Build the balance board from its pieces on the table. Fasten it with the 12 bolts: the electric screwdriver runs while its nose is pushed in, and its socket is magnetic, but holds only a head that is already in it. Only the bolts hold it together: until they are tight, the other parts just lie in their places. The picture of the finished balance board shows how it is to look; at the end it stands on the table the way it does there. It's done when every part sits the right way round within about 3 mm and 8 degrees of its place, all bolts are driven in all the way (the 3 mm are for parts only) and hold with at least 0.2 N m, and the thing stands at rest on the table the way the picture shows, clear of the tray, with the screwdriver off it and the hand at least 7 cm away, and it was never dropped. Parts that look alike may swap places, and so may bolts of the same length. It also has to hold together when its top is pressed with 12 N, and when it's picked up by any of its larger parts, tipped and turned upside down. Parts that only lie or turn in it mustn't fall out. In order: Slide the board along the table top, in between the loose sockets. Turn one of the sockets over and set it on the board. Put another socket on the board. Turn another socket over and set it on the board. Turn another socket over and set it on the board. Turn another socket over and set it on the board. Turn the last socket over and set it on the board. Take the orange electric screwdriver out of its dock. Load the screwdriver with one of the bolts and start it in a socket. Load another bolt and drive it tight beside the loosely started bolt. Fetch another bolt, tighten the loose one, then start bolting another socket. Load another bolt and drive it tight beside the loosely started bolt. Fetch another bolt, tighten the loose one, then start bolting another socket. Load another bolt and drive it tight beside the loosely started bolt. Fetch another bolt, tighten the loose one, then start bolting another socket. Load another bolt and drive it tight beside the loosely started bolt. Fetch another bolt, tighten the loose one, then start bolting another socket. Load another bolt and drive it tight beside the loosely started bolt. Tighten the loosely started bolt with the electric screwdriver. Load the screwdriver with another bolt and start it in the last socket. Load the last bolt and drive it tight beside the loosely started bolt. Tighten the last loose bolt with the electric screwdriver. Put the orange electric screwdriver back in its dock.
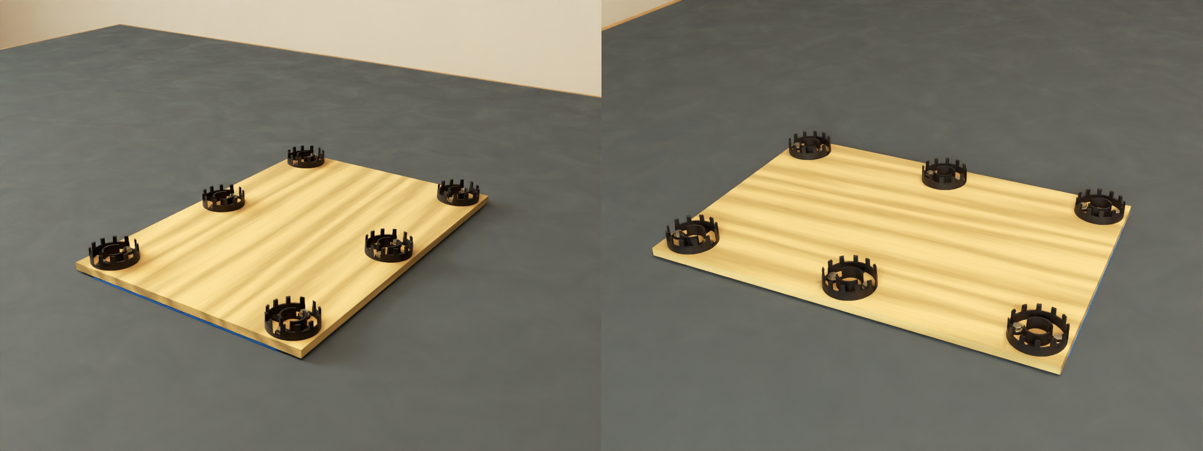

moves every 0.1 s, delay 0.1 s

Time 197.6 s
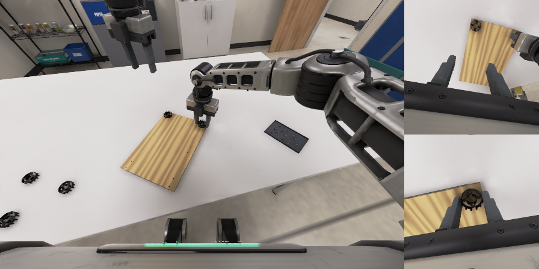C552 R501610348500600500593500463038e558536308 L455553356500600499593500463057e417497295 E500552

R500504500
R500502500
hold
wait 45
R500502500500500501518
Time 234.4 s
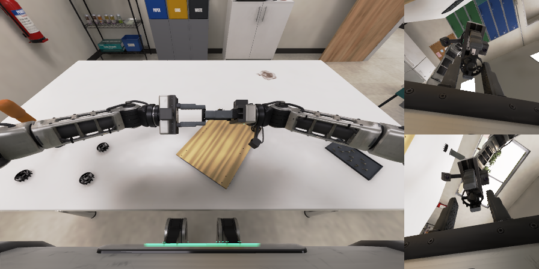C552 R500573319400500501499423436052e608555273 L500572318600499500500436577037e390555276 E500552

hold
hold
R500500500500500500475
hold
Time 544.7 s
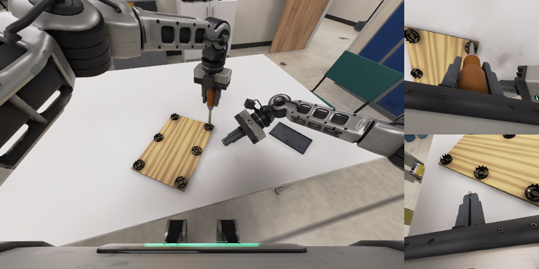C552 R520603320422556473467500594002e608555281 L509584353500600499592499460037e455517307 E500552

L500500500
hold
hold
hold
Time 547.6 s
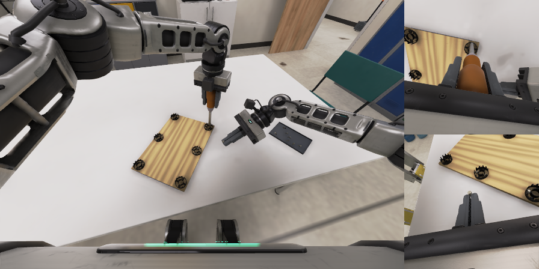C552 R520603320422556473467500594002e608555281 L509586353500600499592499460037e455518308 E500552

hold
hold
hold
hold
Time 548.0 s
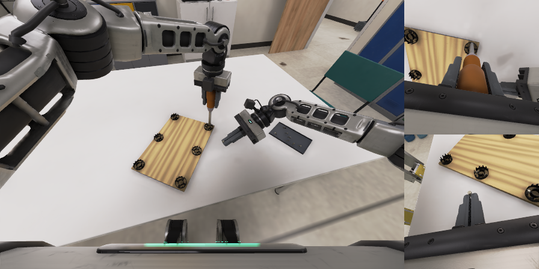C552 R520603320422556473467500594002e608555281 L509586353500600499592499460037e455518308 E500552

L500505501
hold
hold
hold
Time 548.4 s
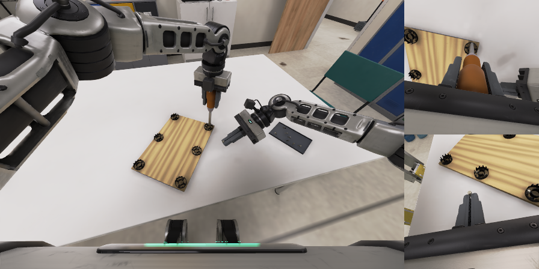C552 R520603320422556473467500594002e608555281 L509586353500600499592500460037e455518308 E500552

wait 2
L499504500
L499493500
L500478500
L500472501
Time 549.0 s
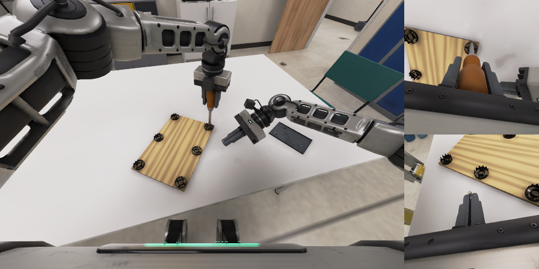C552 R520603320422556473467500594002e608555281 L509585353500600499592499460037e455517308 E500552

L501476500
L501487500
L500495500
hold
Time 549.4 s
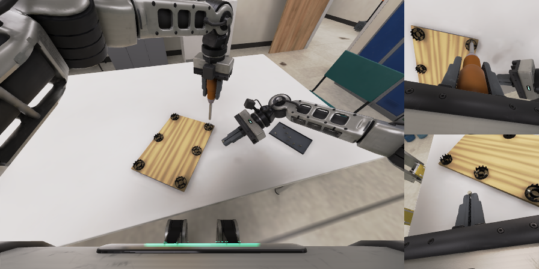C552 R520603320422556473467500594002e608555281 L509575353500600499592500460037e455513307 E500552

hold
hold
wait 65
L501496496500499500500
L503493491500498500500
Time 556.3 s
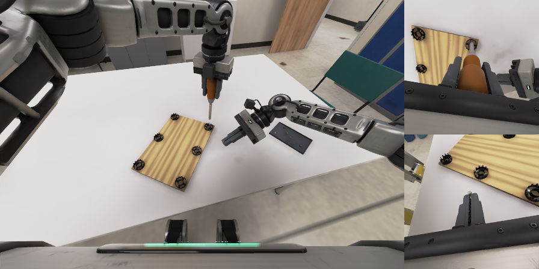C552 R520603320422556473467500594002e608555281 L509575353500600499592500460037e455513307 E500552

L505489483500496500500
L508487475500494500500
L509484468500492500500
L510482462499491500500
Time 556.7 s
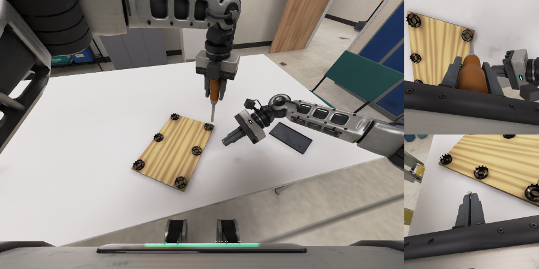C552 R520603320422556473467500594002e608555281 L512571344500600500595500467037e452508306 E500552

L510484459499491500500e496478491
Re501498502 L510488461499491500500
L510492466500493500500
L510496472500495500500
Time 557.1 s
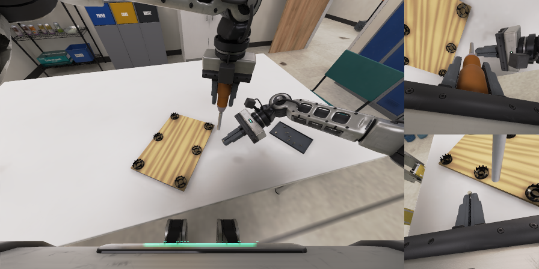C552 R521601318422556471465500594002e609553281 L517563324500600500599500483037e450496299 E500552

L507499482
L504499491499499500500
L502499496
L502499498
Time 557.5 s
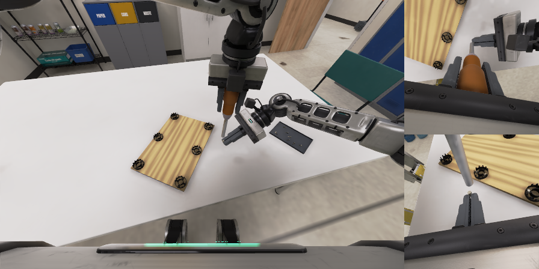C552 R521601318422556471465500594002e609553281 L519563318500600499599500486037e451495298 E500552

L501500498
L501500499
hold
L500499500
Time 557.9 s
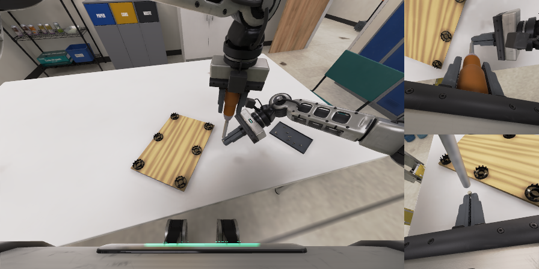C552 R521601318422556471465500594002e609553281 L519563318500600499599500486037e452495298 E500552

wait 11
L500500500
L501503500
L501505500
L501506500500501500500
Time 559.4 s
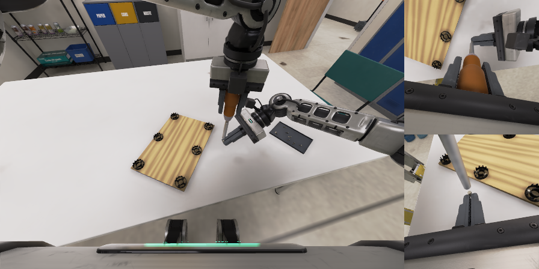C552 R521601318422556471465500594002e609553281 L520564318500600499599500486037e452495298 E500552

L500505500
L500504500
L500503500
L500502499
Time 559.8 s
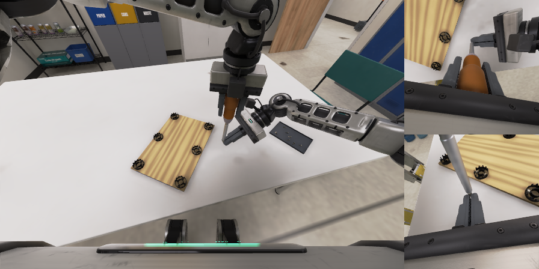C552 R521601318422556471465500594002e609553281 L520566318500600499599500485037e452496299 E500552

L500502499
hold
L500500500500499500500
L500500499500498500500
